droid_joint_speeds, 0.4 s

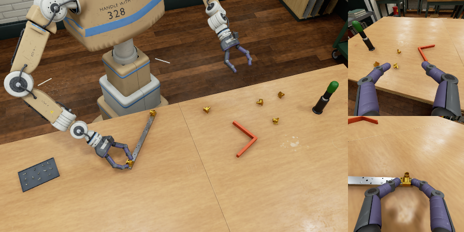R joints 24 56 -71 82 10 -1 146, 462 -337 26, 75 37 -55, 47 -88 4, 22, tips 0 -20 145, 0 19 146. L joints 6 47 -26 116 -7 -41 142, 499 297 187, 87 -16 -47, -18 -98 0, 70, tips 0 44 146, 0 -43 147. Torso joints 553. Base. Camera 1005 -581 1131, -43 40 -81, 67 74 1

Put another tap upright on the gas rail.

[0.01, 0.03, 0.01, 0.06, -0.01, -0.03, 0.01, 0.78, 0.000, 0.002, 0.000, 0.000, 0.000, 0.000, 0.00, 0.00, 0.00, 0.00, 0.00, 0.00, 0.00, 0.44, 0.000, 0.000, 0.000, 0.000, 0.000, 0.000, 0.000, 0.000, 0.000, 0.000]
